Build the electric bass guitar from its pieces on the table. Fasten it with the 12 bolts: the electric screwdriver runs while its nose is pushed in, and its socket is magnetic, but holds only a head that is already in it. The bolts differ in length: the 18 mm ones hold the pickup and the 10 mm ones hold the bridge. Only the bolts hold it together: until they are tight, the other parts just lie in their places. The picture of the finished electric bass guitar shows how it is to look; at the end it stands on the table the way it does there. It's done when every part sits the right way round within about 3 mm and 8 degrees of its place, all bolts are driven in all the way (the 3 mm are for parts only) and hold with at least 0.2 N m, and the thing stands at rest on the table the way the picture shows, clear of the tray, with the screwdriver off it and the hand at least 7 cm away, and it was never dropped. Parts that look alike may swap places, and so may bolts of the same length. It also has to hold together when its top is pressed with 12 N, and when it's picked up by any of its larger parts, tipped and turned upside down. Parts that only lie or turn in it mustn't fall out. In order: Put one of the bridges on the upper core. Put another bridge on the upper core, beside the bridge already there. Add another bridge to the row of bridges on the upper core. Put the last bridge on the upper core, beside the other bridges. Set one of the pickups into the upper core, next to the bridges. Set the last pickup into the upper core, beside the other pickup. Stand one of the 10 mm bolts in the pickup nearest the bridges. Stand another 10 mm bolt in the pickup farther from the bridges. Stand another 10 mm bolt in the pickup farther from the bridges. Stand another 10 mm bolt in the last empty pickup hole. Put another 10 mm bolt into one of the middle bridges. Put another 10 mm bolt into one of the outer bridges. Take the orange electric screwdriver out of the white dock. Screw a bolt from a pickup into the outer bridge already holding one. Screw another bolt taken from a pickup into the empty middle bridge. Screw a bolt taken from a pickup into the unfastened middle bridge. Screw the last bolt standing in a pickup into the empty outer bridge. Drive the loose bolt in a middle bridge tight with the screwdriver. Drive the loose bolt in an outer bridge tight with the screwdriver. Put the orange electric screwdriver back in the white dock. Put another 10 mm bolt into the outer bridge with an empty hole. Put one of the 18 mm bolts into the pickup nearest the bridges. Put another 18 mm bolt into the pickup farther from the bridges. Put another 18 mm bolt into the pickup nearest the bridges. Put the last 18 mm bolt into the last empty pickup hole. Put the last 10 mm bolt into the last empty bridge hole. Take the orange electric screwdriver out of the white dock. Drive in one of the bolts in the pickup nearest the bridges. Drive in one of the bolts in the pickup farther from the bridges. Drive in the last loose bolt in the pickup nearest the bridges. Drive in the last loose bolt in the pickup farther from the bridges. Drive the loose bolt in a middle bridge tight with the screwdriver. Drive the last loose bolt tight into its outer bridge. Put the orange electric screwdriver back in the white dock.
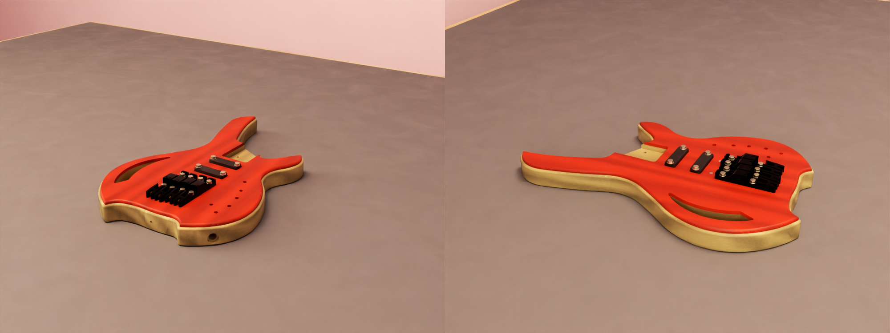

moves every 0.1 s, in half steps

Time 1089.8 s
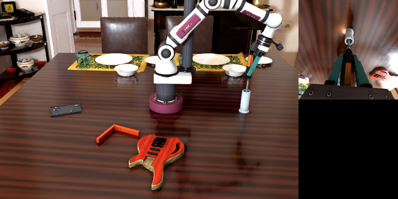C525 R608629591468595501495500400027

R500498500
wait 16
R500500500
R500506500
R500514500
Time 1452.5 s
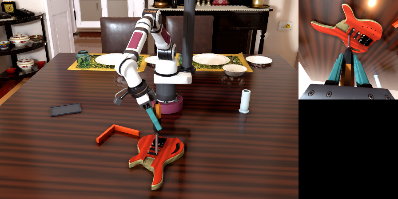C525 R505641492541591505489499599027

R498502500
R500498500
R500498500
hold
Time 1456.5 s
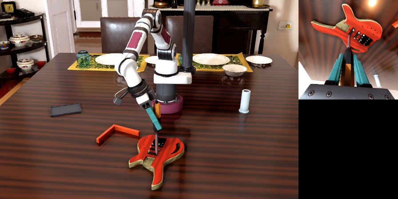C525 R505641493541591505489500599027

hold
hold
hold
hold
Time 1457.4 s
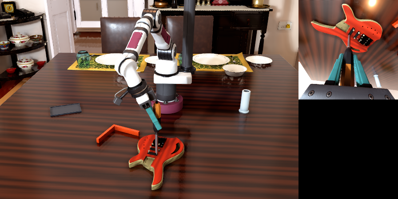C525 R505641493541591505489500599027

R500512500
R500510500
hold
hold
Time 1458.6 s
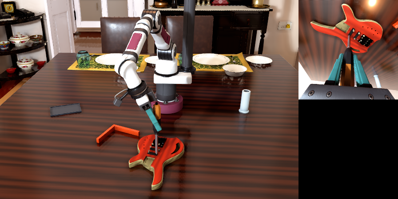C525 R505642493542591505489499599027

hold
hold
R500508500
hold
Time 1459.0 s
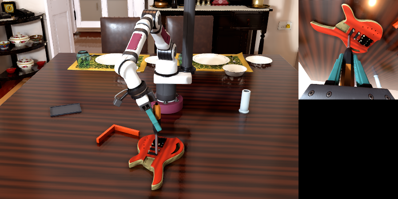C525 R505642493542591505489499599027

hold
hold
hold
hold
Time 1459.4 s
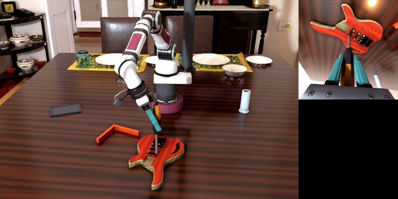C525 R505642493542591505489499599027

R500508500
hold
hold
hold
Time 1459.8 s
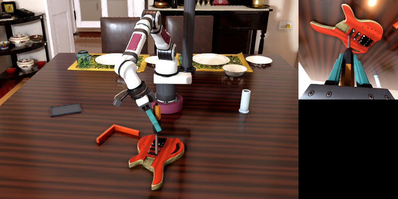C525 R505642493542591505489499599027

hold
R500508500
hold
hold
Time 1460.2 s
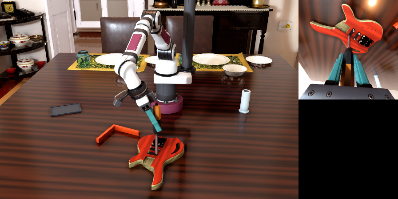C525 R505643493542591505489499599027

hold
hold
hold
hold
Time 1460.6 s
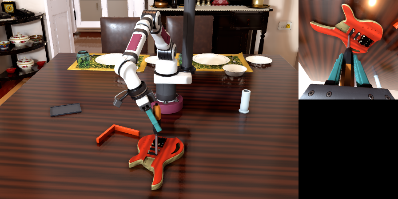C525 R505643493542591505489499599027

hold
R500508500
hold
hold
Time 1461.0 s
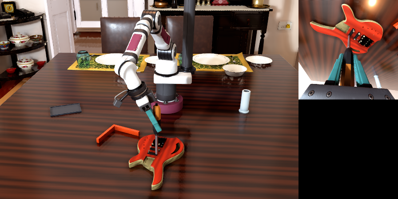C525 R505643493542591505489499599027

hold
hold
hold
R500508500
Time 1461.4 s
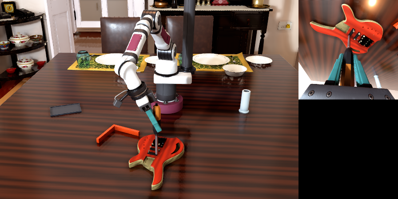C525 R505643493542591505489499599027

hold
hold
hold
hold
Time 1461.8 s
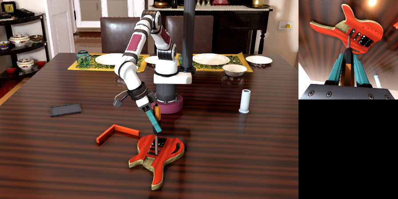C525 R505643492542591505489499599027

hold
R500508500
hold
hold
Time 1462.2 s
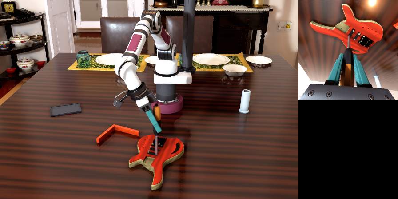C525 R505643493542591505489499599027

hold
hold
R500508500
hold
hold
R500510500
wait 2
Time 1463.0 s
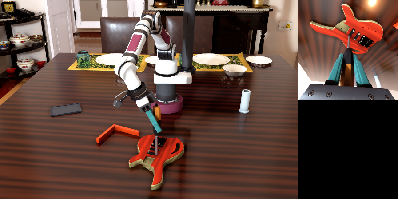C525 R505643492542591505489499599027

hold
hold
hold
hold
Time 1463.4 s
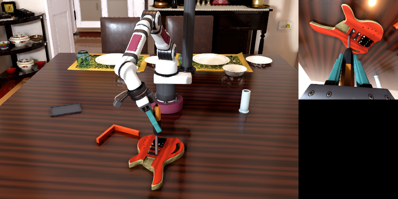C525 R505643492542591505489499599027

hold
hold
hold
hold
hold
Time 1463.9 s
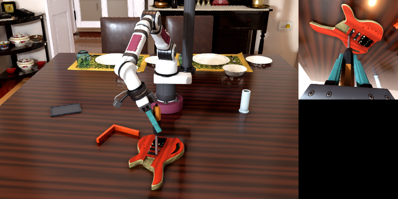C525 R505643492542591505489499599027

hold
hold
hold
hold
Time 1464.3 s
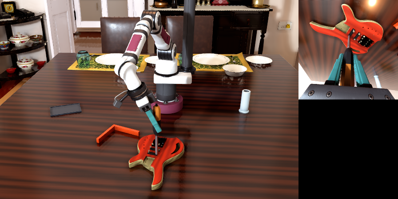C525 R505643492542591505489499599027

hold
hold
hold
hold
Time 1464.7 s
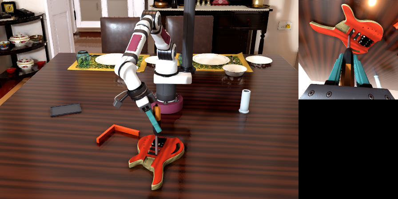C525 R505643492542591505489499599027

hold
hold
hold
hold
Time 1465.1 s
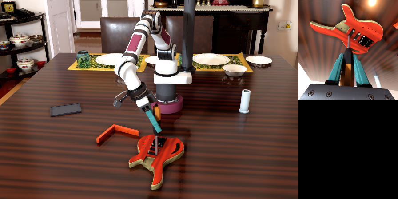C525 R505643492542591505489499599027

hold
hold
hold
hold
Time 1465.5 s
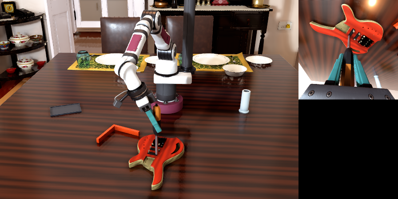C525 R505643492542591505489499599027

hold
hold
hold
hold
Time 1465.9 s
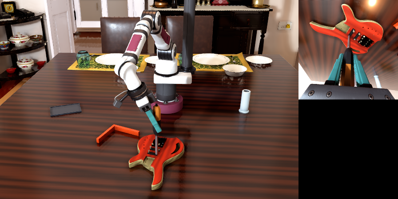C525 R505643492542591505489499599027

hold
hold
hold
hold
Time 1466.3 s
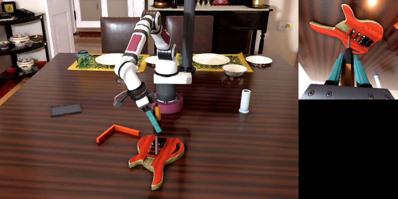C525 R505643492542591505489499599027

hold
hold
hold
hold
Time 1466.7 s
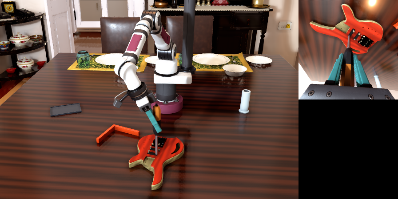C525 R505643492542591505489499599027

hold
hold
hold
hold
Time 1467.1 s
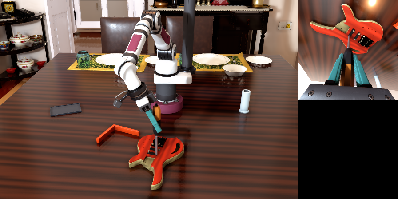C525 R505643492542591505489499599027

R500508500
R500504500
R500500500
R500498500500496502500
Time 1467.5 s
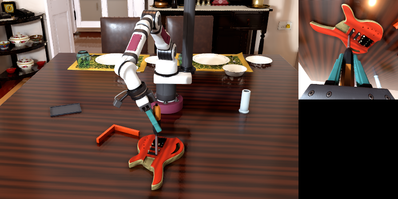C525 R505643492542591505489499599027

R500498500500492502500
R500498500
R500496500
R500490500
